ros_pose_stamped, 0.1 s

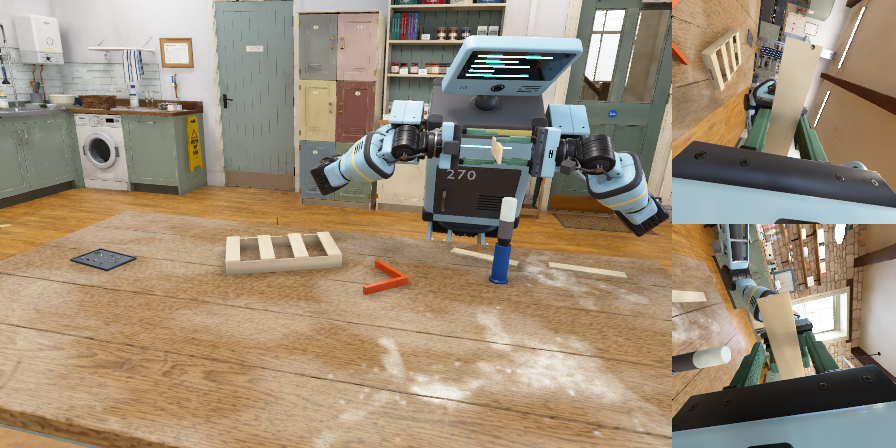R 468 -4 340, -1 100 0, 0 0 100, 56. L 504 15 341, 0 -100 0, 0 0 100, 36. Base. Camera 1631 -119 491, -93 -22 -31, -23 97 2
right_pose: {position: {x: 0.4685, y: -0.0040, z: 0.3402}, orientation: {x: 0.005, y: -0.707, z: -0.707, w: 0.001}}
right_gripper: {position: 0.0562}
left_pose: {position: {x: 0.5044, y: 0.0152, z: 0.3409}, orientation: {x: 0.707, y: 0.003, z: 0.000, w: 0.707}}
left_gripper: {position: 0.0362}
base: {forward: 0.0000, left: 0.0000, turn_left: 0.000}

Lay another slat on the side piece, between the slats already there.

right_pose: {position: {x: 0.4685, y: -0.0042, z: 0.3402}, orientation: {x: 0.003, y: -0.708, z: -0.706, w: 0.003}}
left_pose: {position: {x: 0.5044, y: 0.0151, z: 0.3410}, orientation: {x: 0.707, y: 0.002, z: 0.000, w: 0.707}}
left_gripper: {position: 0.0007}
base: {forward: 0.0000, left: -0.0001, turn_left: 0.000}
